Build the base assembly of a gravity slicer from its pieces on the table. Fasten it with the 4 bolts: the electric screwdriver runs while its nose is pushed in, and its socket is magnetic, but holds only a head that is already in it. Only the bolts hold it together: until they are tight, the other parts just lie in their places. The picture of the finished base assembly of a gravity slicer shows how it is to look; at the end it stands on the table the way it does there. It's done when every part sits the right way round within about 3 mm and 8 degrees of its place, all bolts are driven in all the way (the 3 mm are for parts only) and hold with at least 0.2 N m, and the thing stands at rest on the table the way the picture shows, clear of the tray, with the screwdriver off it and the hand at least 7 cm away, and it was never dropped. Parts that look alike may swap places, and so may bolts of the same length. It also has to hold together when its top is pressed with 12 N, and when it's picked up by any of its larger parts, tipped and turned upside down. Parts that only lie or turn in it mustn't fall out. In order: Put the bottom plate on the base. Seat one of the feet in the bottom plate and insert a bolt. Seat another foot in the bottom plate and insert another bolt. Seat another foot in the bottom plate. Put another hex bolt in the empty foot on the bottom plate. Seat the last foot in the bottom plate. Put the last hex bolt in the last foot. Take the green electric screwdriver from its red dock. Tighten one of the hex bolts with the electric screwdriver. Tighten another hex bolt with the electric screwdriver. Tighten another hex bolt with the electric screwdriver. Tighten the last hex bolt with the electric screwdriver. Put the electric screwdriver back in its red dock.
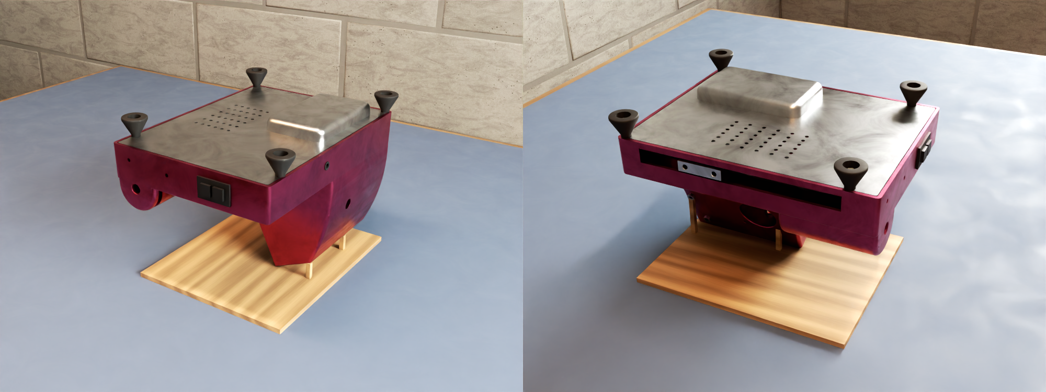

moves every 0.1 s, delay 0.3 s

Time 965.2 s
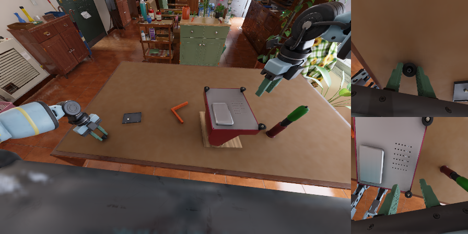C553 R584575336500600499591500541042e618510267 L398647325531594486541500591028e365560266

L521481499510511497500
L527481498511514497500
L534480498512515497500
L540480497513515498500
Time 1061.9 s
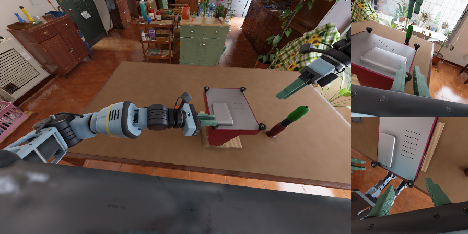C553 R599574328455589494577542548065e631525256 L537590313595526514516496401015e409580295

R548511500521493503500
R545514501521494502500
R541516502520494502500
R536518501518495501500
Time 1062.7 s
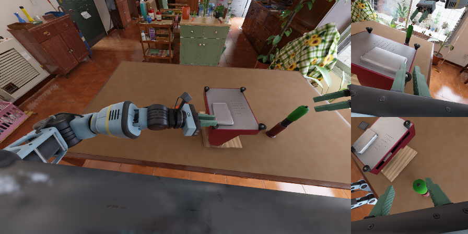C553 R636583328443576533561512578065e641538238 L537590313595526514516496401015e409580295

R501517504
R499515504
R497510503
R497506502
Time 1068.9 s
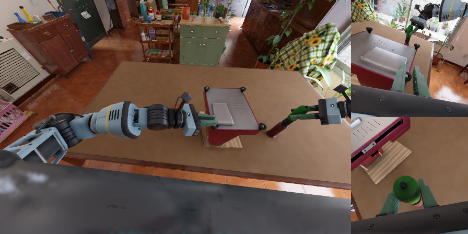C553 R635606334442571541558500581037e640546242 L537590313595526514516496401015e409580295

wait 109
R500498500 L500497500
R500495500 L500493500e499492503
R500489500 L499485500
R500484500 L499478499
R500479499 L499476499
R501475499 L500476500
R501473500 L501480500
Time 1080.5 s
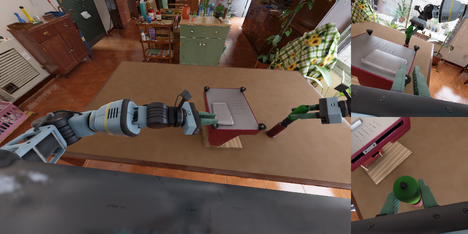C553 R635604334442571541558500581037e640545242 L537587313595526514516496401015e408578296

R500473500 L500486499
R500472500 L500492500
R500472499
R500473500
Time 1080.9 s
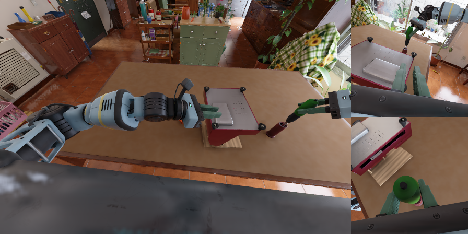C553 R635596334443571541558500581037e641542240 L537578313595526514516496401015e409573299

R500474500
R500478500
R500482500
R499488500
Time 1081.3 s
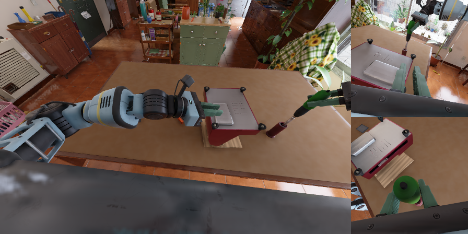C553 R635583334443571541558500581037e641539239 L537575313595526514516496401015e409572299

R499493500
R500496500
Re500496499
Le500500500
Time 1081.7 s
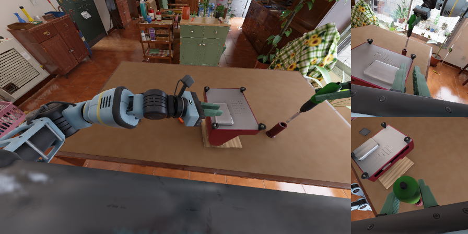C553 R635576334442571541558500581037e641537239 L537575313595526514516496401015e409572299

hold
hold
hold
hold
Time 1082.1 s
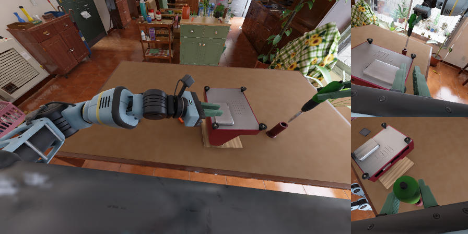C553 R635575334442571541558501581037e641535238 L537575313595526514516496401015e409572299

hold
hold
B500499500
B501495500
B503488500
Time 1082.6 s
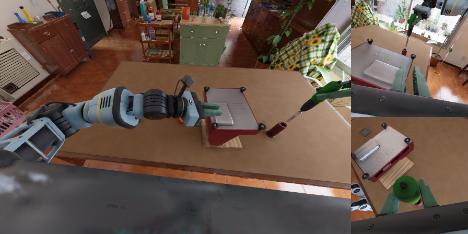C553 R635575334442571541558500581037e641535239 L537575313595526514516496401015e409572299

B505481500
B506475500
B507471500
B508468500
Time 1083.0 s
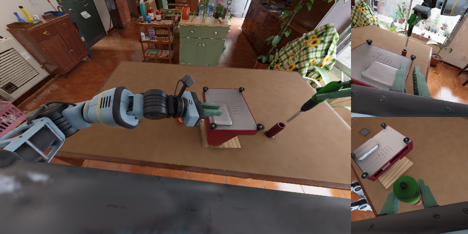C552 R635575334443571541558500581037e641535239 L538575313596526514515496401015e409572299

B509466500
B509465500
B508466500
B507468500
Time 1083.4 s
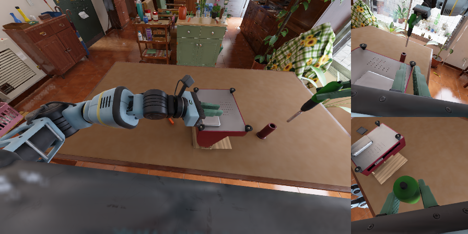C553 R635575334443571541558500581037e641535239 L537575313595526514516496401015e409572299

B507472500
B506477500
B505482500
B503488500
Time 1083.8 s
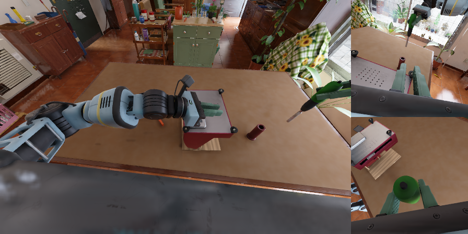C553 R635575334442571541558500581037e640535239 L537575313595526514516496401015e409572299

B501494500
hold
hold
R499499500
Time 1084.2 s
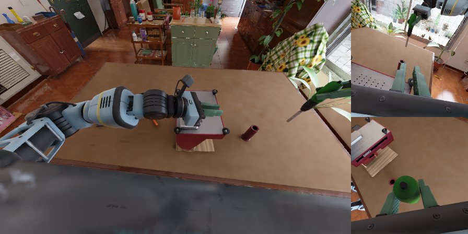C553 R635575334442571541558501581037e640535239 L537575313595526514516496401015e408572299

hold
hold
hold
hold
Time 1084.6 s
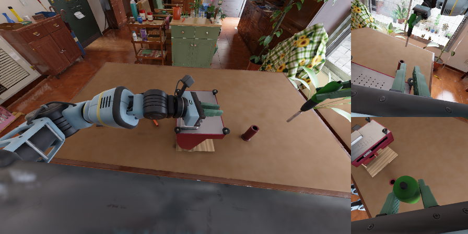C553 R635575334443571541558500581037e641535239 L537575313595526514516496401015e409572299

hold
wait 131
L500500500500500500505
R498498499 L500500499500500502500
R495497498500499500500 L501500498500500503503
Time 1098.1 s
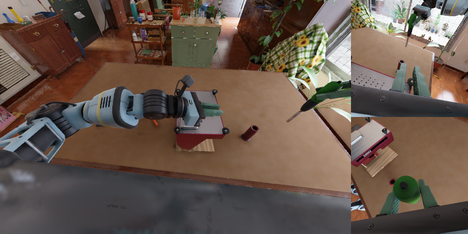C553 R635575334442571541558500581037e641535239 L537575313595526514516496401015e409572299

R489495496500497500500 L503502497499500506500
R483493495500495500500 L505505496499500509509
R476490493500494500500 L506509495499500513500
R470488491500493500500 L506514494498500516506
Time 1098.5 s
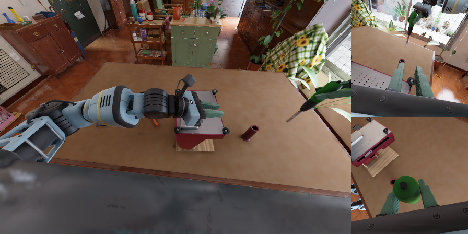C553 R634575334442571541558500582037e641535238 L538575313595528514516497401023e409571300

R464486490500491500500 L507518493498501518500
R460484489500490501500 L506521492499501518503
R457483488500490501500 L506522493499500516500
R455482486500489500500 L506522494499500515500
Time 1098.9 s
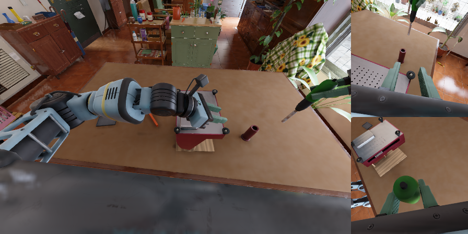C553 R622570331439571534549500587037e642534236 L541580311587548513516497401038e415566304

R453481485500488500500e499492501 L506520496499500512500
R452480486500488500500 L507518497499500508500
R451481486500488501500 L507514498499500505500
R452482486500488501500 L505511499
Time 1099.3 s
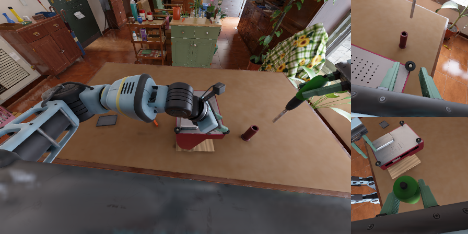C553 R606564326434571526537500593037e642533235 L543588308575566511516499401041e425560307

R452482485500489500500e495489511 L504506501
R453482485500489500500 L503504501
R454484486500488500500
R458488488500489500500
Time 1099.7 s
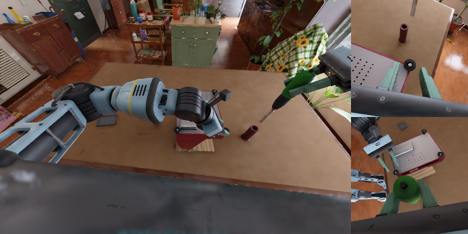C553 R583556319430571512518501598037e641530238 L546596307569572510516499401041e431561308

R461487489500490501500e491489516
R464489489500490501500 L500499500e501498503
R467492490500490500500e490490515
R472499491500492500500 Le501504503
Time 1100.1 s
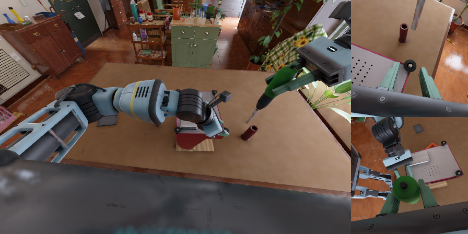C553 R566552314430571502503500600037e638527245 L547597308569572510516499401041e432562308

R477494493502494501500e493490508
R485513494498495500500 Le501509503
R490501497e497493503
R495516497499498499500
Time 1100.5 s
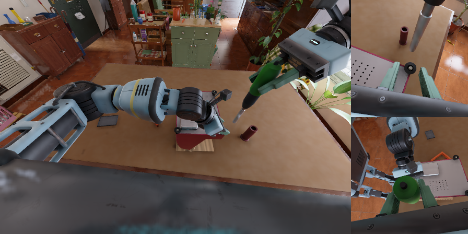C552 R550548310430571492488500599037e634523252 L547597308569572510516499401041e432559308

R498501499
R500508500
hold
hold
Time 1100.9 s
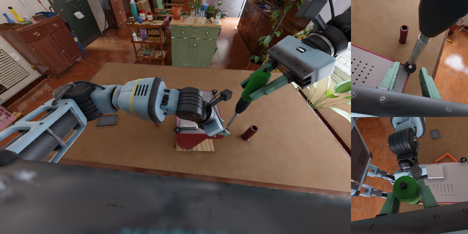C553 R546551308430571489483499599037e632522254 L547596308569571511516500401041e432560308

hold
hold
hold
hold
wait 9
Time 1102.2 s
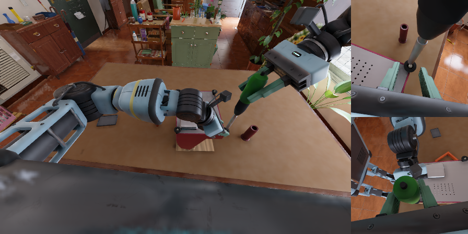C553 R546553308430571489484500599037e632523254 L547597308569572511516499401041e432560308

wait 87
R500500499 L501502500
R500501499 L503504500
R500503499 L505506499
R500505499 L506507499
R500505499 L506507500
R499505499 L505506500
R499504499 L503504500
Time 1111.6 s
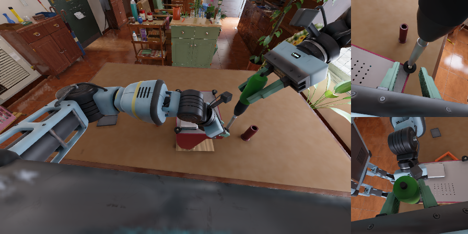C553 R546553308430571489484500599037e632523254 L548598308569572511516499401041e433561308

L502503500
R500500500
hold
L500500500500500500497
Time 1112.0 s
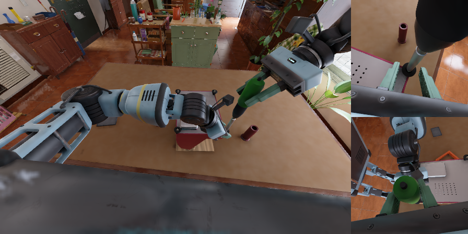C553 R546556307430571488484500599037e633524254 L550601308569572510516499401041e435563308

hold
L500500500500500500497
hold
L500500500500500500497
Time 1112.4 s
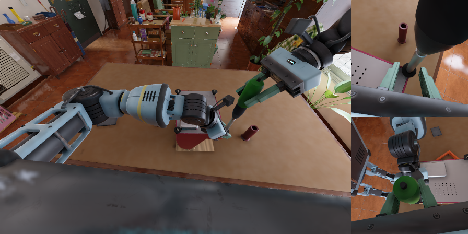C553 R546556307430571489484500599037e633524254 L550601308569572511516499401038e436563308

hold
L500500500500500500497
hold
L500499500500500500497
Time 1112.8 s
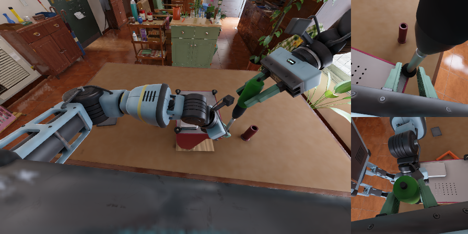C553 R545556307430571489484500599037e633524254 L550601308569572511516499401032e436563308

hold
L500500500500501500497
hold
hold
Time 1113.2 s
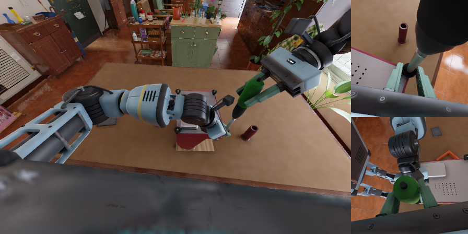C553 R545556307430571489484500599037e633524254 L550601308569572510516499401028e436563308

L500500499500499500497
hold
hold
hold
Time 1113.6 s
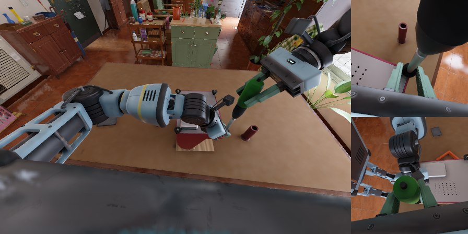C553 R545556307430571489484500599037e633524254 L550601308569572510515499401028e436563308

hold
hold
hold
hold
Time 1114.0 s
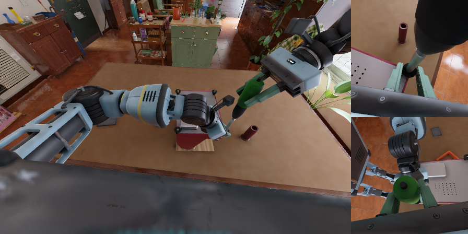C553 R545556307430571489484500599037e633524254 L550601308569572510516499401028e436563308

hold
hold
hold
hold
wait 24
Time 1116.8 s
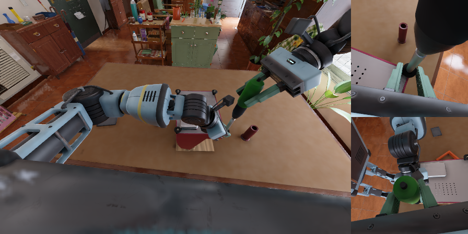C553 R545556307430571489484500599037e633524254 L550601308569572510516499401028e436563308

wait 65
R500501500
R500503500
R500505500
R501507500
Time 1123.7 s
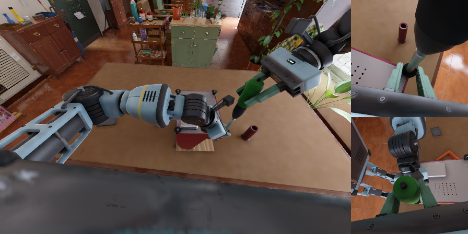C553 R545556307430571489484500599037e633524254 L550601308569572510516499401028e436563308

R501508500 L500500500
hold
R500506500
hold
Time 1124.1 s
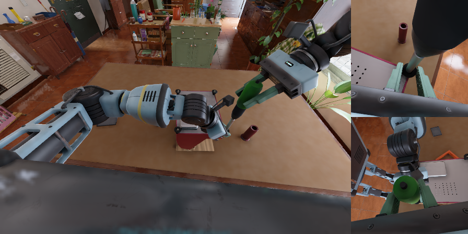C552 R546558308430571489484500599037e633525255 L550601308569572511516499401028e436563308

R500505499
R500506499
R500506500
R500507500499500500500
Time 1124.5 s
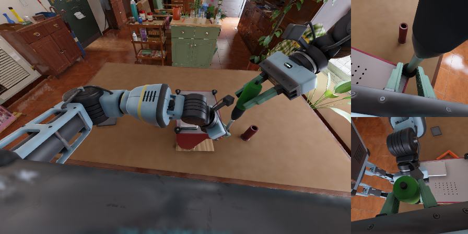C553 R546558308430570489484500599037e633526254 L550601308569572511516499401028e436563308

hold
hold
R500507499
hold
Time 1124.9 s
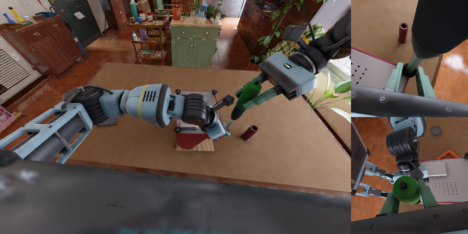C552 R546559308430570489484500599037e633526254 L550601308569572511516500401028e436563308

R500507499
hold
R499507499
hold
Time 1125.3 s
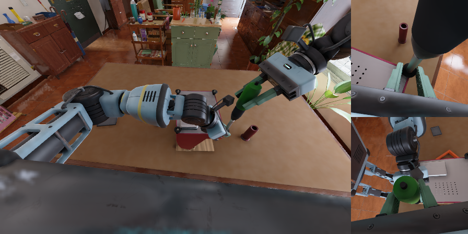C553 R546559308430570489484500599037e633526254 L550601308569572511516500401028e436563308

R500507499
R500507500
hold
R499507499
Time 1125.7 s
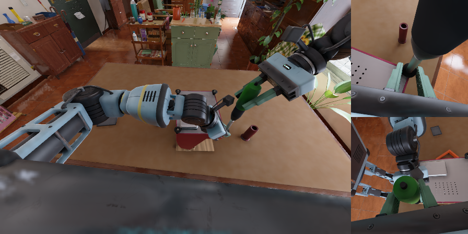C553 R546559308430571489484500599037e633526254 L550601308569572511516500401028e436563308

hold
R500507499
hold
R500507500
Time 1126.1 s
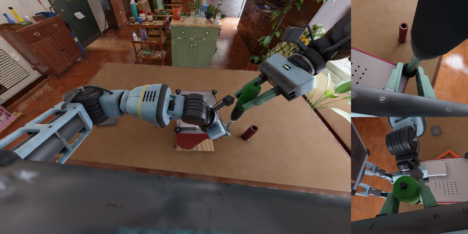C553 R546559308430570489484500599037e633526254 L550601308569572511516500401028e436563308

hold
R499508499
hold
R500507499
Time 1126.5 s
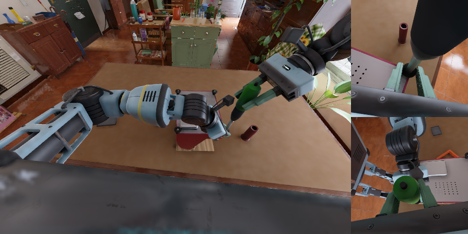C553 R546560308430570489484500599037e633526254 L550601308569572511516500401028e436563308

hold
hold
R499507499
R499507499
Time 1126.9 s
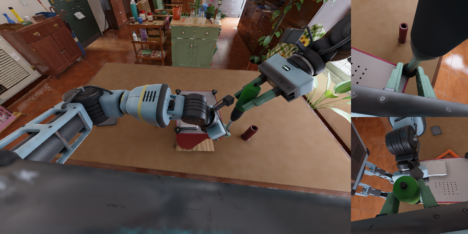C553 R546560308430570489484500599037e633526254 L550601308569572511516500401028e436563308

hold
R500508500
hold
hold
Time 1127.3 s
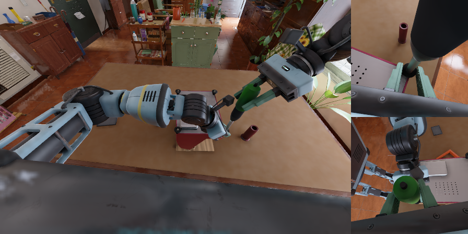C553 R546560308430571488483500599037e633526255 L550601308569572511516500401028e436563308

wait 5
Re490607523
hold
hold
R507506502
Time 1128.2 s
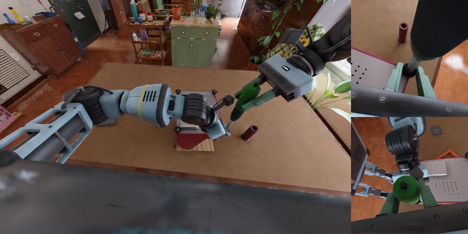C552 R546560308430570489484500599037e633526255 L550601308569572511516500401028e436563308

hold
hold
R500506500
R499507500
